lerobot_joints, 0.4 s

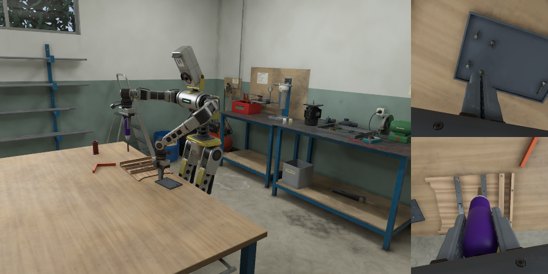R joints 95 8 -84 61 -90 97 43, 536 -27 301, 1 0 -100, 18 -98 0, 34. L joints 86 45 -123 89 -91 52 -121, 448 259 36, 0 -4 -100, -25 97 -3, 2. Torso joints 450. Base. Camera 1187 1719 708, -57 -78 -25, -81 58 3
{"right_j1.pos": 94.6, "right_j2.pos": 7.9, "right_j3.pos": -84.1, "right_j4.pos": 60.9, "right_j5.pos": -89.8, "right_j6.pos": 97.3, "right_j7.pos": 43.2, "right_grip.pos": 30, "left_j1.pos": 85.6, "left_j2.pos": 44.6, "left_j3.pos": -123.2, "left_j4.pos": 88.7, "left_j5.pos": -91.1, "left_j6.pos": 52.1, "left_j7.pos": -120.8, "left_grip.pos": 1, "t1.pos": 450.4, "forward.pos": 0.0, "left.pos": 0.0, "turn_left.pos": 0.0}

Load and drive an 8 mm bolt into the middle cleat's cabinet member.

{"right_j1.pos": 93.7, "right_j2.pos": 6.5, "right_j3.pos": -84.2, "right_j4.pos": 67.9, "right_j5.pos": -89.7, "right_j6.pos": 96.6, "right_j7.pos": 51.6, "right_grip.pos": 22, "left_j1.pos": 84.6, "left_j2.pos": 53.1, "left_j3.pos": -116.7, "left_j4.pos": 93.1, "left_j5.pos": -78.2, "left_j6.pos": 46.5, "left_j7.pos": -116.3, "left_grip.pos": 0, "t1.pos": 455.2, "forward.pos": 0.1, "left.pos": 0.0, "turn_left.pos": 0.0}
